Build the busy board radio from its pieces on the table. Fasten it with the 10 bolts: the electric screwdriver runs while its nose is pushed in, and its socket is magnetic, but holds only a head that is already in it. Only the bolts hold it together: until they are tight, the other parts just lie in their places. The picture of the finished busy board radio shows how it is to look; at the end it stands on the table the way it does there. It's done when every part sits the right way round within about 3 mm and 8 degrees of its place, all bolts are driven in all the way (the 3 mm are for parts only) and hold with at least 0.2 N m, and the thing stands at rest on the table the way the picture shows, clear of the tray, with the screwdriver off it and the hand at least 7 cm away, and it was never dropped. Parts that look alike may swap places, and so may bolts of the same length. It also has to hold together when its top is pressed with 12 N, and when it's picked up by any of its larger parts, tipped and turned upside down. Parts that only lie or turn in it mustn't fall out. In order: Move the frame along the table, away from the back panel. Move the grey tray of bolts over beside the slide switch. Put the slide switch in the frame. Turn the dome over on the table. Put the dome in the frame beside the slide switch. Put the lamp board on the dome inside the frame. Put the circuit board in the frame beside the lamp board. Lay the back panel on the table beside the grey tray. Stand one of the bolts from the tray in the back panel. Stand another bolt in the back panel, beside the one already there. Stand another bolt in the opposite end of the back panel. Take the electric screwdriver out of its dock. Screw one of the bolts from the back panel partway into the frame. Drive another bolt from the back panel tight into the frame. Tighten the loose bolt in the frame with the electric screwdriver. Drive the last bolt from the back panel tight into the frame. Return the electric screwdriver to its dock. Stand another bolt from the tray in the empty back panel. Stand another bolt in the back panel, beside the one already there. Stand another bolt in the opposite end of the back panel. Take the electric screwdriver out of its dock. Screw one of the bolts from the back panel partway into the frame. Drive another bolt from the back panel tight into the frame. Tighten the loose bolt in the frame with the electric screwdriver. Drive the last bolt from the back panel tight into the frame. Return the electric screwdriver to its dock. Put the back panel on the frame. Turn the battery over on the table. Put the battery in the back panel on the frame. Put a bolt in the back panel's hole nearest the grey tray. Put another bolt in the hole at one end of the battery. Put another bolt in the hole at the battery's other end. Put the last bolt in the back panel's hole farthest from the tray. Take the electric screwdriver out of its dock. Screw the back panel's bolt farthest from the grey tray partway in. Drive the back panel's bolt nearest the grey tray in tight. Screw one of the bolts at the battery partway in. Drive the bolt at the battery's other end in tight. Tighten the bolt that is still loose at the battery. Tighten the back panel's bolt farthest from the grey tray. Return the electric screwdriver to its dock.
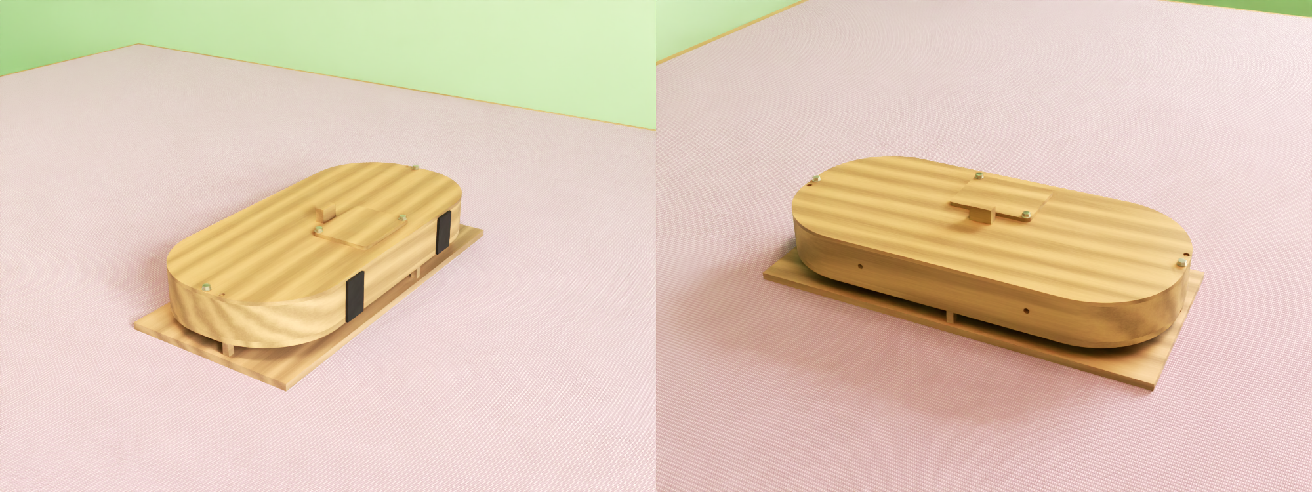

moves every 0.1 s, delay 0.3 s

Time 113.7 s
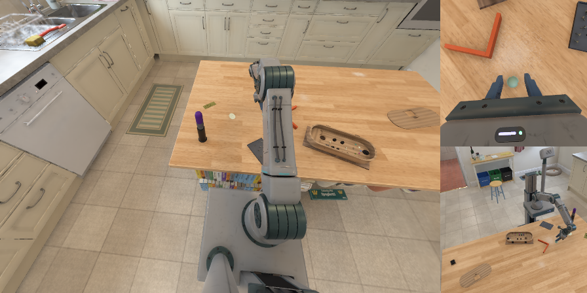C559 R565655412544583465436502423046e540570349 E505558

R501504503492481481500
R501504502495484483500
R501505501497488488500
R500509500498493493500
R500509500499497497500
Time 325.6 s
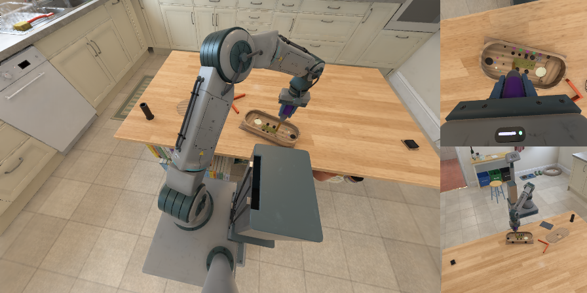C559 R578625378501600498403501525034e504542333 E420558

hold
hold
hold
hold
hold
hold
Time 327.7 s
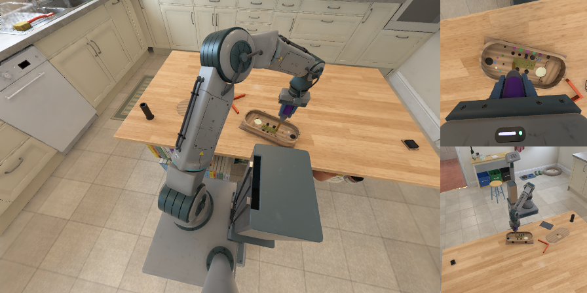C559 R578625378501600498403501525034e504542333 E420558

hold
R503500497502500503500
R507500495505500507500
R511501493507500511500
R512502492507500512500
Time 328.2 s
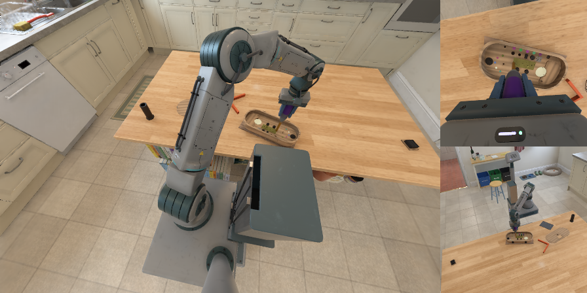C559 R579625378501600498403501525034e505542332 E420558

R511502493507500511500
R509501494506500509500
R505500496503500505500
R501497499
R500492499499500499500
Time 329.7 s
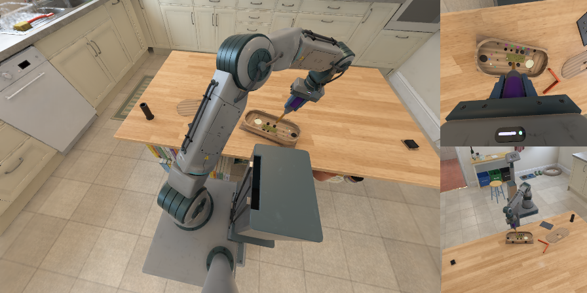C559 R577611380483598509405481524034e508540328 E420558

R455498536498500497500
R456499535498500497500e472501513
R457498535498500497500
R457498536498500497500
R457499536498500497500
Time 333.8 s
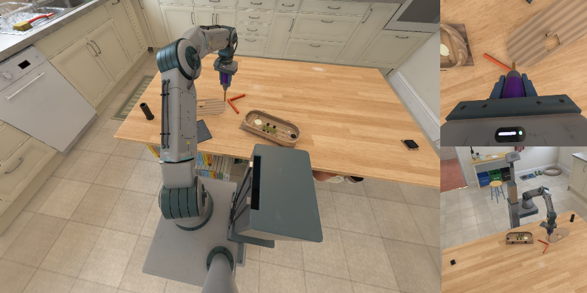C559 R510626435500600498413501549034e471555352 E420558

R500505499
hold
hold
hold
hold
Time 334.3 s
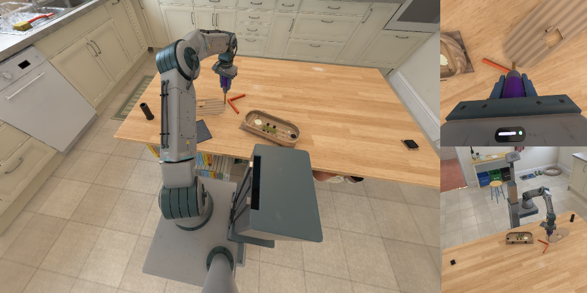C559 R510630435500600498416501554034e471556353 E420558

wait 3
R500500500500499500500
R500500500500491500500
R499500501500481500500
R499500501500472500500
R499500500500468500500
R500499499500466500500
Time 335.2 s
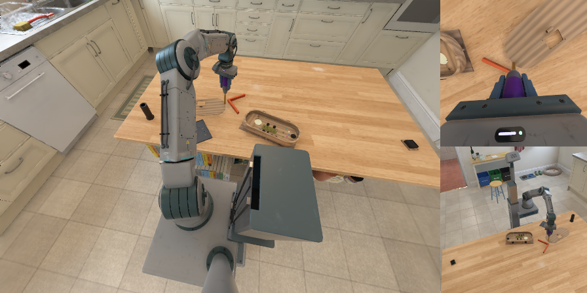C559 R510630435501600498413501550034e471556352 E420558

R500499498499466500500
R501499499500466500500
R501499500500466500500
R501499500500466500500
R501499501500470500500e503500500
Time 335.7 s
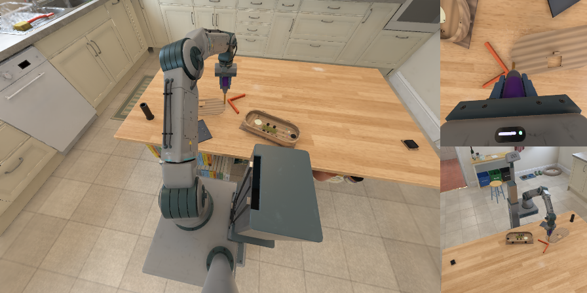C559 R507630436501600498400501497034e475555351 E420558

R500499501500491500500
R499500501500515500500
R499500500500527499500
R499500499500530499500
R499500499500531500500
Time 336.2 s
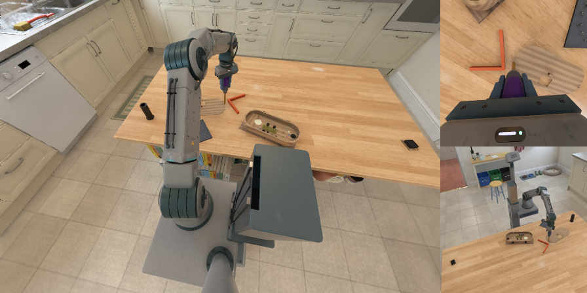C559 R505630435502600499413501451034e477554351 E420558

R500500499500533500500
R500501499500532500500
R499501499500530500500
R500501499500526500500
R500501500500520500500
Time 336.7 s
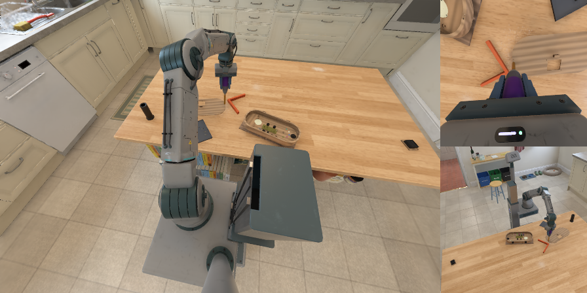C559 R507630436502600498400502502034e473555352 E420558

R500500500500512500500
hold
hold
hold
hold
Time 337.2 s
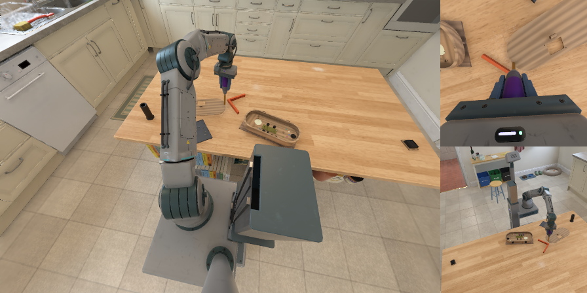C559 R509630435501600498409502542034e471556353 E420558

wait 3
R500499500
R500497500
R500495500
R500493500
R500493500
R500492500
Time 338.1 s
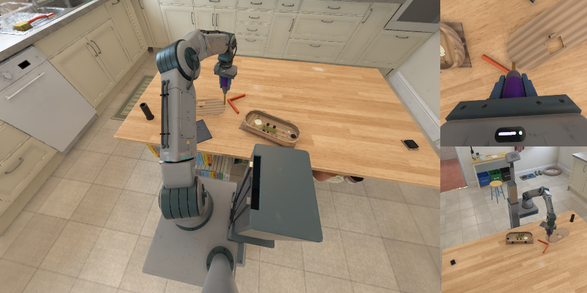C559 R509630435501600497409502542034e471556352 E420558

R500490500
R500489500
R500488499
R500486499
R502478497
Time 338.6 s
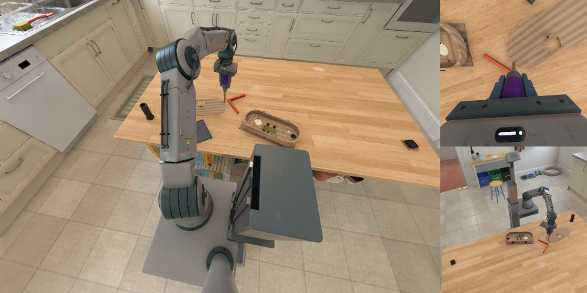C559 R509626435501600498409502542034e471555352 E420558

R506469494
R516468484
R528473474
R536482467
R539488464
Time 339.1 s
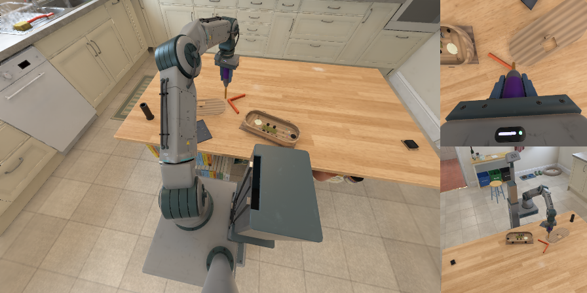C559 R512614432501600498409502542034e473551348 E420558

R539494463
R539496463
R539498464
R539499464
R538501463
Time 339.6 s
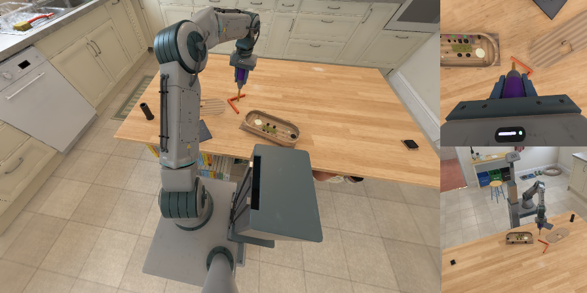C559 R532609414501600498409501542034e479541339 E420558

R538502463
R537505464
R535508467
R530511472e511501497
R523511479
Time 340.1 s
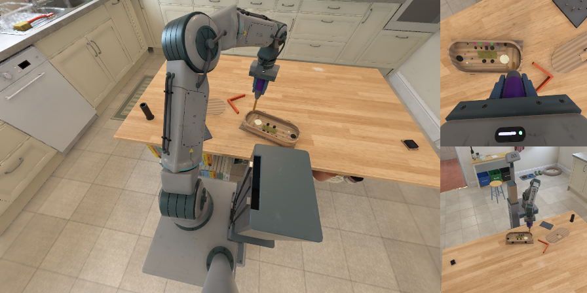C559 R551610396501600498409502542034e487536332 E420558

R514512488
R506510494
R501506498
R499502500
hold
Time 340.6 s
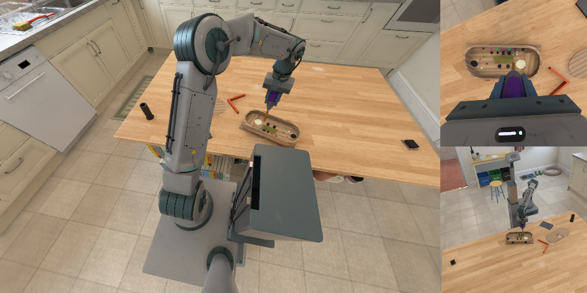C559 R562616386501600497409502542034e491537332 E420558

hold
hold
hold
hold
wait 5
R500501499
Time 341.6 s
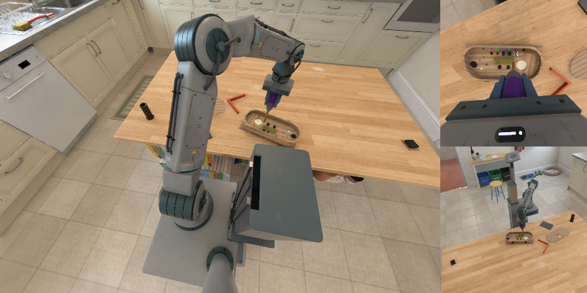C559 R562617386501600497409502542034e492537332 E420558

R500506497
R500511496
R500513496
R500511498
R500507499
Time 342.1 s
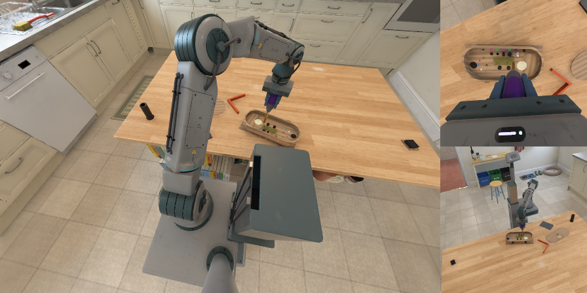C559 R562620386501600497409502542034e492537332 E420558

R499503500
R499501500
R499501500
R500501500
hold
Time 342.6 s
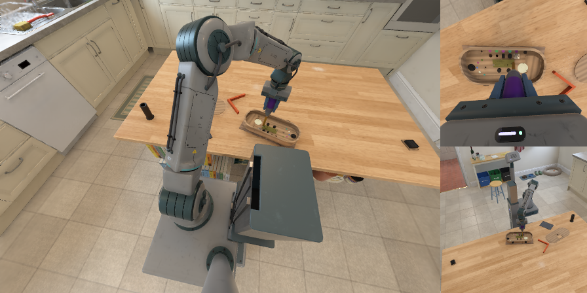C559 R562623385501600497409502542034e492538333 E420558

hold
R500499499
hold
hold
hold
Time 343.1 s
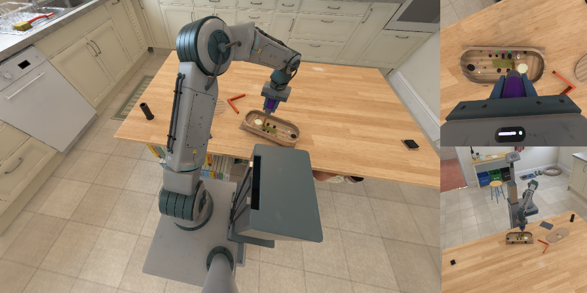C559 R562624385501600497409502542034e492538333 E420558

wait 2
R500499500
R500500501
R500501501
R500502501
R500502500
R500502500
R500502499
R501504499
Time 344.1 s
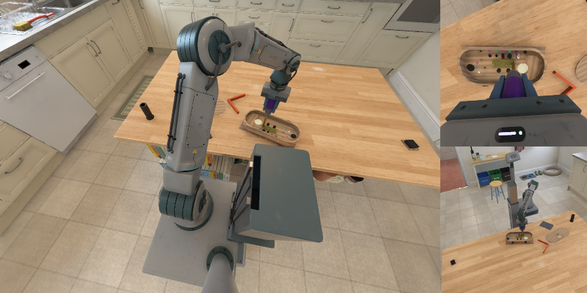C559 R562625385501600497409502542034e492538333 E420558

hold
R500504500
R500504500
hold
hold
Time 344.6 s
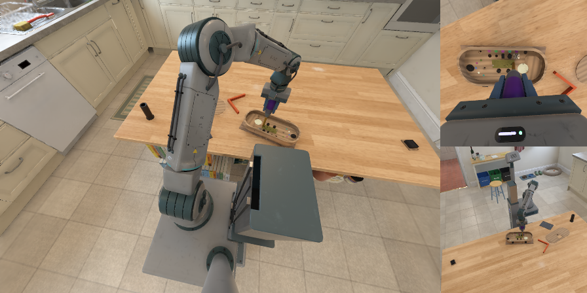C559 R562625385500600498409501542034e493538334 E420558

hold
R500503499
R500504499
hold
hold
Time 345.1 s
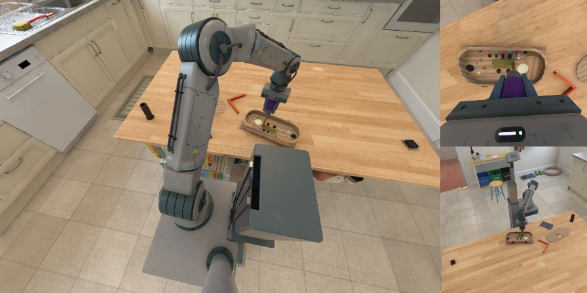C559 R562626385501600498409502542034e493539334 E420558

hold
R500504500
hold
hold
hold
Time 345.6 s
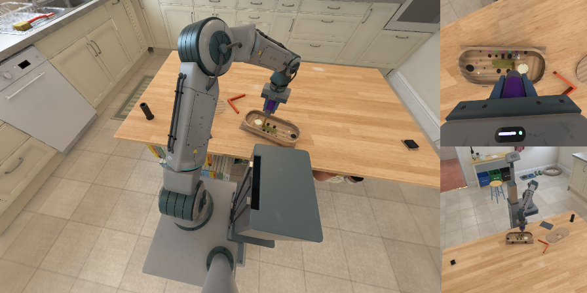C559 R562626385501600498409501542034e493538334 E420558

hold
hold
hold
hold
R500504500
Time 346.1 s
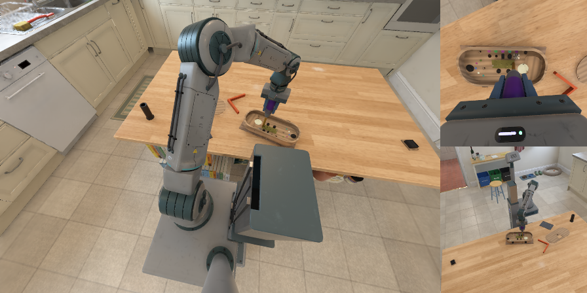C559 R562626385501600498409502542034e493539334 E420558

hold
hold
hold
hold
hold
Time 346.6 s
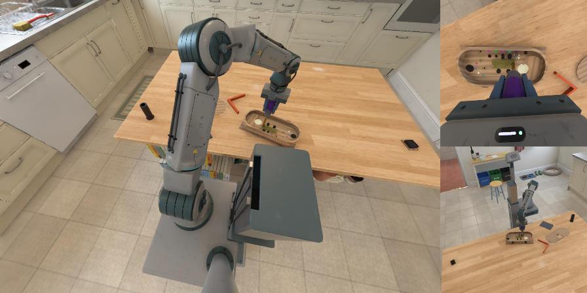C559 R562626385501600498409502542034e493539334 E420558

R500504500
hold
hold
hold
hold
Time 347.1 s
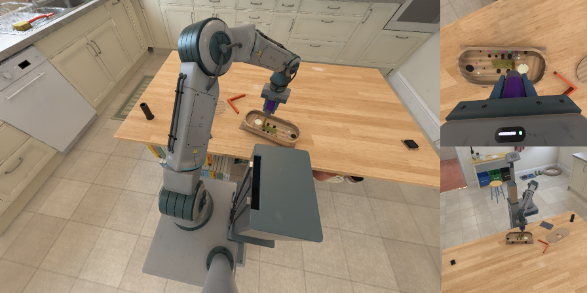C559 R562626385501600497409502542034e493539334 E420558

hold
R500504499
hold
hold
R500503500500500500500
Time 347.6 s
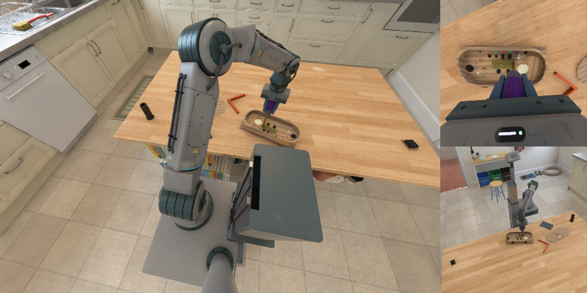C559 R562626385501600497409502542034e493539334 E420558

hold
hold
hold
hold
hold
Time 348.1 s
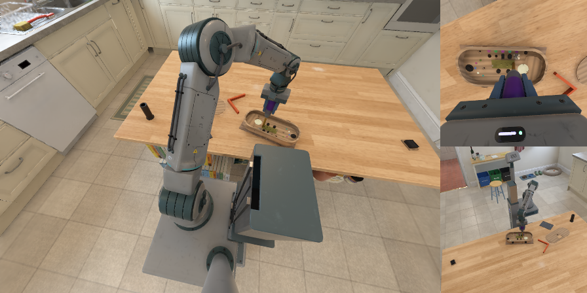C559 R562627385501600498409501541034e493539334 E420558

hold
hold
hold
hold
hold
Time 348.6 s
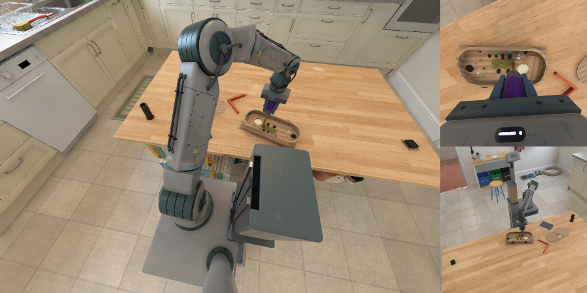C559 R562627385501600498409501542034e493539334 E420558

hold
hold
R500501499
R499499500500500498500
R496499501498500495500
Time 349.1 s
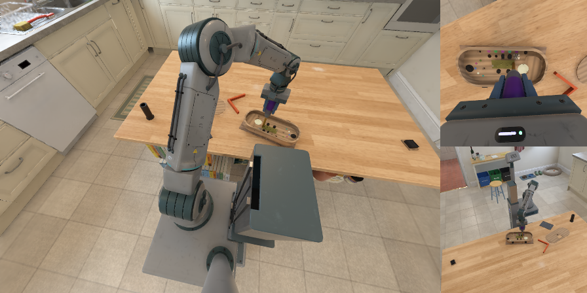C559 R562627385501600498409501542034e493539334 E420558

R493500504495500492500
R490501506493500489500
R488502507493500488500
R488502506494500489500
R491501505495500491500
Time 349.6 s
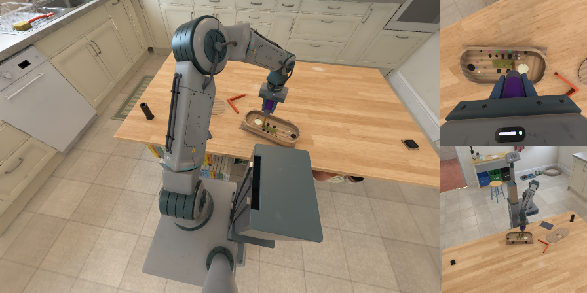C559 R560626386507600495410508542034e489538334 E420558

R495499503
R498496502
R499491501501500501500
R500487500501500502500
R503485498501500502500
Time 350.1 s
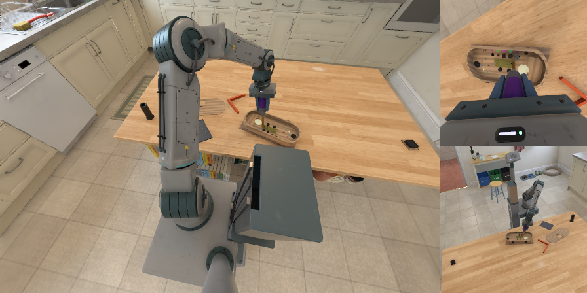C559 R555627389523596485412527540034e478540338 E420558

R510486496502500503500
R519484493504500506500
R528485488505501508500
R538490483505500509500
R540497482505500509500
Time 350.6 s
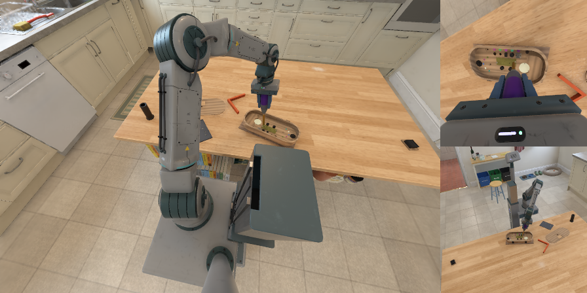C559 R556622389520597487412523540034e480538336 E420558

R537499484505500508500
R529499487504500506500
R518499492503500503500
R510499495502500502500
R504499498
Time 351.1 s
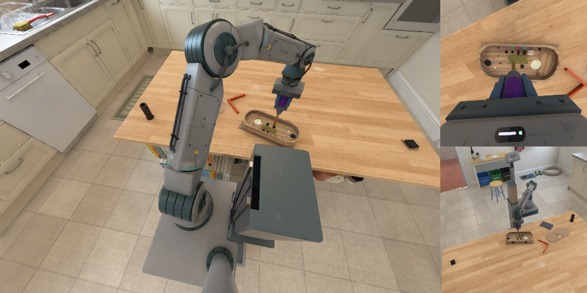C559 R576618380504600496409505542034e500540332 E420558

hold
hold
hold
hold
hold
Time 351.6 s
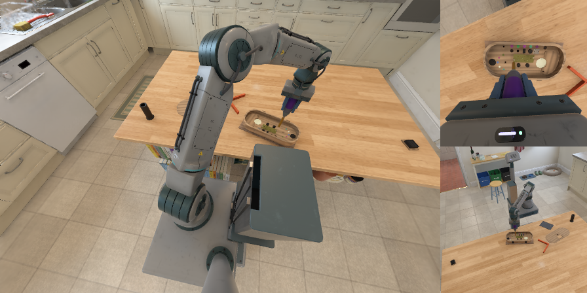C559 R580618378501600498409501542034e503541332 E420558

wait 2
R499502499
R498505498
R497510498
R497512498
R497512498
R499509499
